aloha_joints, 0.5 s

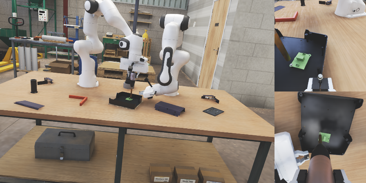R joints 40 4 11 135 -1 42 66, 379 33 204, 0 -1 -100, -23 -97 0, 37. L joints 23 22 -4 155 99 71 3, 319 103 62, -15 -93 -34, -99 16 0, 2. Camera 1781 46 527, -95 2 -30, -1 99 10
[0.401, 0.390, -0.073, 2.707, 1.727, 1.241, 0.051, 0.02, 0.691, 0.065, 0.199, 2.354, -0.026, 0.726, 1.148, 0.46]

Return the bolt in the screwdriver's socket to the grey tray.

[0.401, 0.402, -0.070, 2.699, 1.733, 1.241, 0.045, 0.00, 0.690, 0.063, 0.199, 2.354, -0.025, 0.729, 1.147, 0.34]
